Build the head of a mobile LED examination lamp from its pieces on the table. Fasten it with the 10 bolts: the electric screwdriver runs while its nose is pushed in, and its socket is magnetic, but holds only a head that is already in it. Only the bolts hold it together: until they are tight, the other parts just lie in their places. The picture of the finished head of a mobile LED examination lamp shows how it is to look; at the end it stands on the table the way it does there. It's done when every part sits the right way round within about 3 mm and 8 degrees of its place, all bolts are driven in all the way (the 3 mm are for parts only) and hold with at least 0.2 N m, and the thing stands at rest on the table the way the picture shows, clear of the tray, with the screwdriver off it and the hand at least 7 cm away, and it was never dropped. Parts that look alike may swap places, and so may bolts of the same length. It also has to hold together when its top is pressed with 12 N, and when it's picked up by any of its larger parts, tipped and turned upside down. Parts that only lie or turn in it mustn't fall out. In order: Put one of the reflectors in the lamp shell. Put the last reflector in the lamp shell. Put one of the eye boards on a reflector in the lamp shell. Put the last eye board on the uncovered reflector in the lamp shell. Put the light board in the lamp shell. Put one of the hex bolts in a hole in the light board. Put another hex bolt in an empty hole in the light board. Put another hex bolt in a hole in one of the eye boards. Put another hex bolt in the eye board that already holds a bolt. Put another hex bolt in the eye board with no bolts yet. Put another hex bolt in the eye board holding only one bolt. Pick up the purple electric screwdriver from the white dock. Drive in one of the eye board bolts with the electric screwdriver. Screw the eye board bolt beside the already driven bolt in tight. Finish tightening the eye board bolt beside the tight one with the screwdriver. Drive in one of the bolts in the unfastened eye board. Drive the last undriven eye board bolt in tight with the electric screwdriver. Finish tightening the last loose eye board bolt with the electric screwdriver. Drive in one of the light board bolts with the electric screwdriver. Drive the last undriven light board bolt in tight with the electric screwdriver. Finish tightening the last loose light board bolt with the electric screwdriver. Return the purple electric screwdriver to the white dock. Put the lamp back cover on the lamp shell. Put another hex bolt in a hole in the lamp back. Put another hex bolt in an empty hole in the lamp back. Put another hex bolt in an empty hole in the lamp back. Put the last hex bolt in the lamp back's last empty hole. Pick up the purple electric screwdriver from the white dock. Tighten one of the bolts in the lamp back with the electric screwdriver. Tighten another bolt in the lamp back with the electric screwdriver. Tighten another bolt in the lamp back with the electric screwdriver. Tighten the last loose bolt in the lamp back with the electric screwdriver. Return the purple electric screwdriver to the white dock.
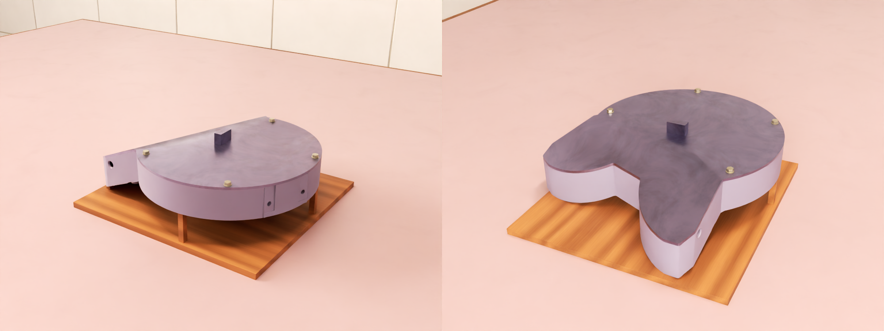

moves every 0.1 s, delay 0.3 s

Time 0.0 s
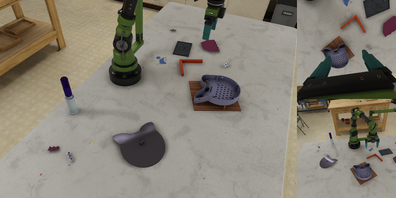C545 R574638497500600500545500589094e496575500

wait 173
R501501501
R506505505499502500500
R511510511497505499463
R517516517495508498500
R522521521494511497500
R526525525493513496500
R528527529493513495500
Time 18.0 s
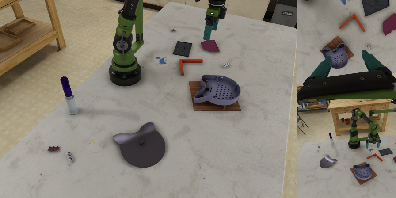C545 R576640499501600498548501588094e499576501

R529529530494513494500
R530530530494514493500
R529531529494514492500
R529531529494513492500
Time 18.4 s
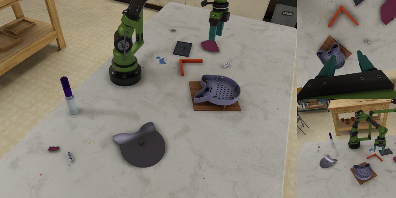C545 R587651510504599487564507577058e509580505

R528531528495513491500
R527532525495512491500
R523534516497509493500
R517534506498506494500
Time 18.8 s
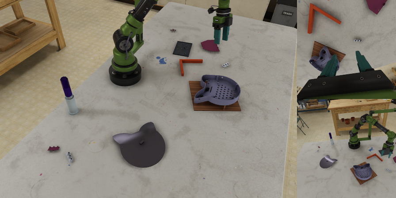C545 R600664523510597476579507561057e522589515

R511531498
R507528493500501499500
R505523491
R503517494
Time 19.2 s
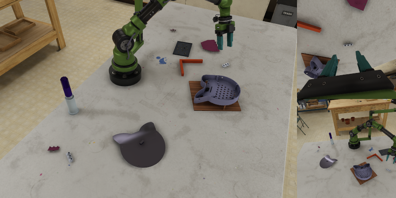C545 R610677530516594469587502550057e531601524

R502508497
hold
R500500500
hold
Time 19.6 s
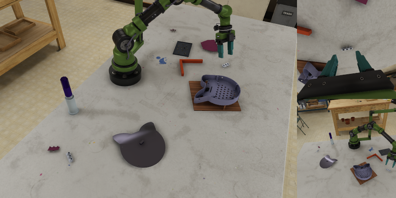C545 R613689527517593469588500548057e535605524

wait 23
R500502500498500499500
R500509499493501496500
R501516499488501493500
R502518500488501493500
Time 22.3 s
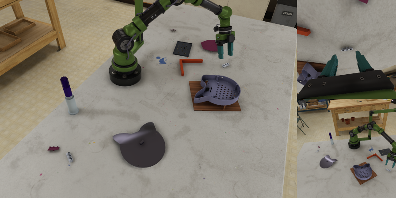C545 R613690527517593469588500548057e535605524

R502518499491501495500e503513513
R502516497495500497500
R502513497
R501509498
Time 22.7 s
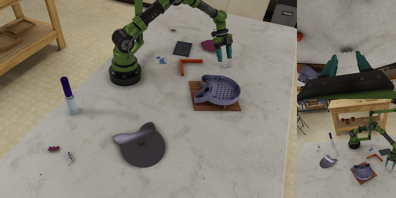C545 R613696527524586456588500547057e535609531

R501505498
R501503499e503502496
R501502499
hold
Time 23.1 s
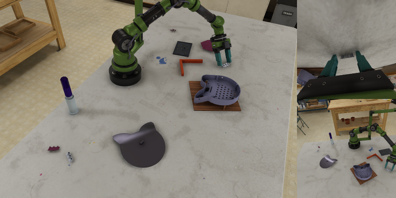C545 R614701526526584452588500547057e536613532

hold
hold
hold
hold
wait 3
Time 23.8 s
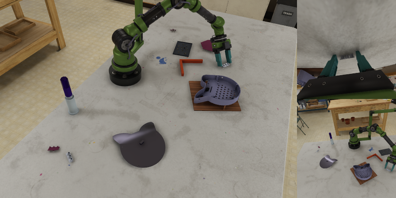C545 R614702525525584452588500547057e537613531

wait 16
R502500499
hold
hold
R500500500500500500497
R501500500500500500496
R501500500500500500509
R500500500
R500500500500500500497
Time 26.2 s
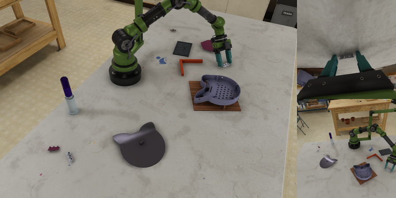C545 R615702525525584452588500547057e537613531

hold
R500500500500500500497
R500500500500500500497
hold
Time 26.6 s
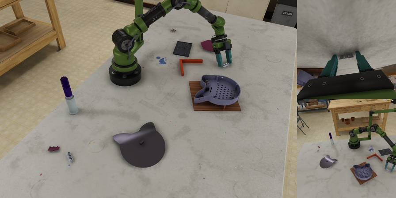C545 R615702525525584452588500547056e537613531

hold
hold
hold
R500500500500500500497
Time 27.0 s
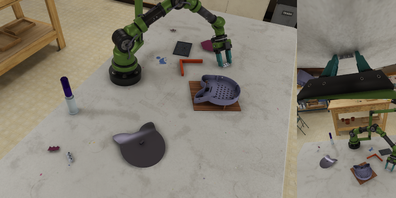C545 R615702525525584452588500547053e537613531

hold
R500500500500500500497
hold
hold
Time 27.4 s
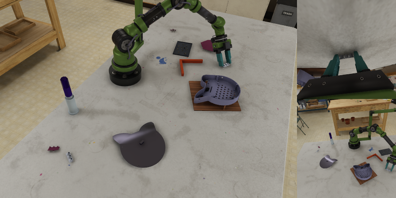C545 R615702525526584452588500547045e537613531

R500500500500500500496
R500500500500500500509
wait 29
R500497500
R500490500
R500483499502501500500
R499480499507503499500
R497481498511506497500
R496488497514507497500
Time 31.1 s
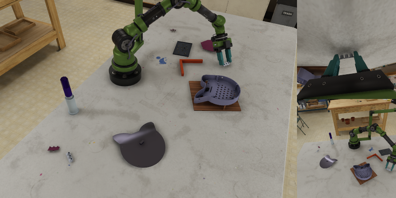C545 R615699525526584452588500547045e537612531

R496495497516508497500
R496499497516508498500
R496500497516508498500
R496500497516508498500
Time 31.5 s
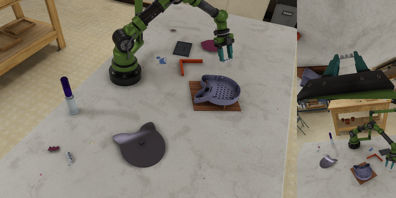C545 R614693524525589463591490539045e534604525

R496500497516508499500
R496500497516508500500
R497500497516509500500
R497500497516509500500
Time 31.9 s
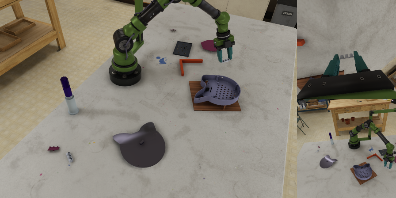C545 R612692523526596485595478522045e532599515

R496499497516508500500
R496499497516508501500
R497500497516508502500
R496500496516508502500
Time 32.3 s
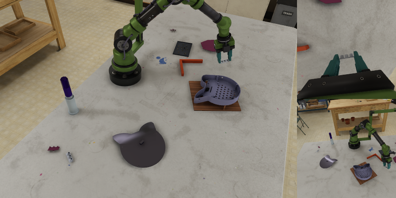C545 R610692521525597505597474503045e531596505

R496500496515508502500
R496500496515508503500
R496501497516508503500
R496500497516508503500
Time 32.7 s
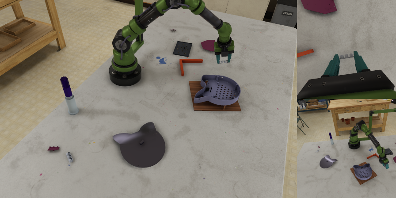C545 R608692520525593525596478485045e530595494

R496501496516508504500
R496505496516507505500
R497509497515506504500
R498515498510505502500e504518476
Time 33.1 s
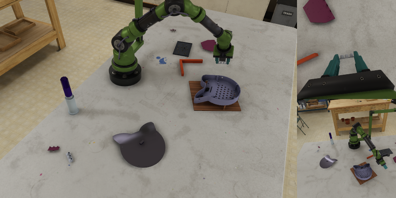C545 R607692519525586544594488469045e530597483

R499519499505503501500
R500516500502501501500
R500511500499500501500
R500506499495500502500
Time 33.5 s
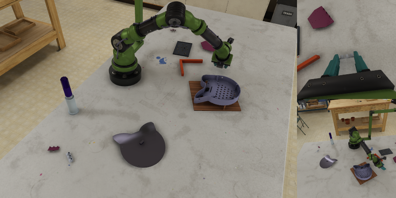C545 R605697517526578557592499460045e531604471

R499502498492500503500
R499502497492500503500
R499502496493500503500
R498502496493500503500
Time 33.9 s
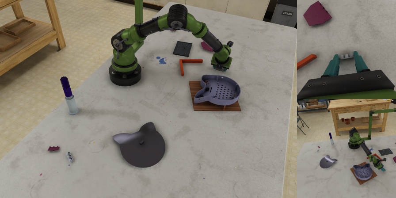C545 R605701517524580555591500460045e533606471

R499502497492500504500
R499502497488500505500
R499503497485500506500
R499503498484500507500
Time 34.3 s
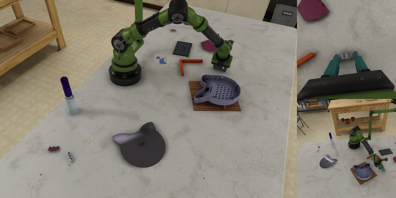C545 R605702516520587545591500459045e533603478

R499503498483500507500
R499502499483500507500
R500502499485500506500
R500502499491500503500
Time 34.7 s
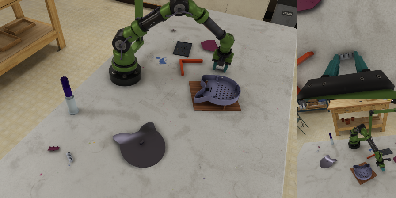C545 R605702515511596525591500460045e535601491

R500502500497500501514
R500502500500500500512
hold
hold
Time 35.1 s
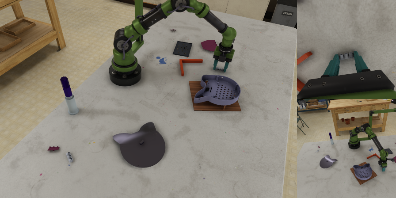C545 R604702515504600508591499459045e537603503

hold
R500500500
hold
hold
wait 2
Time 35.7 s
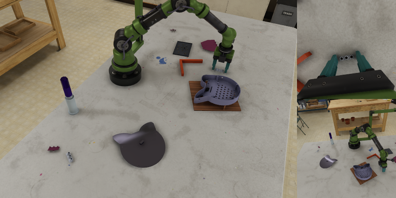C545 R604703515504600508591500460057e538603503

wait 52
R500498500
R500490500
R500482500500498500461
R499477500499493499500
R499476500499488499500
R499482500498485499500
